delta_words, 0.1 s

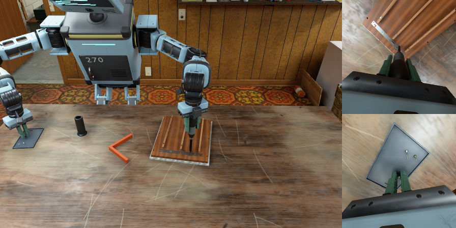R -718 812 1013, 0 100 0, -63 0 -77, 11. L 84 666 880, 0 100 0, 91 0 41, 36. Base. Camera 1587, 0 56 83, 100 0 0

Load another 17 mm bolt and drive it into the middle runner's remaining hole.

R down 1 tipaway 0 open 1 L right 0 close 36 B500500500
